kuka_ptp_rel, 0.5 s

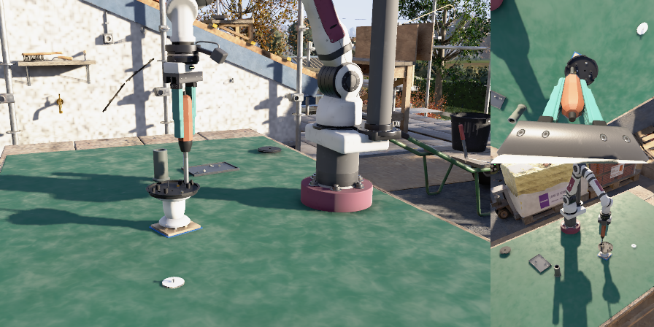R joints -4 17 105 -19 67 35, 373 23 203, 1 0 -100, 76 65 0, 29. Camera 615 1044 391, -33 -91 -24, -94 34 -1

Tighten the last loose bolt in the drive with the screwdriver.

PTP_REL {A1 0.05, A2 0.60, A3 0.51, A4 0.50, A5 -1.21, A6 0.29}
GRIP(0.0)
